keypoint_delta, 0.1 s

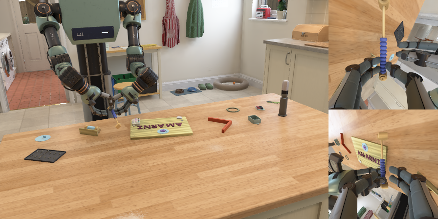R -281 447 1268, 50 77 40, -79 60 -16, 25, tips 0 -22 146, 12 21 147, -12 21 147. L -263 469 1318, -76 64 -13, -54 -73 -42, 7, tips 0 12 145, 12 -12 147, -12 -12 146. Base. Camera 617, -1 34 94, 100 4 0

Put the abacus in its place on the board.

R496494496503498502496503500t500500500i500500500m500500500 L509499526519522491511509490t500469481i500526486m500525488 B500500500
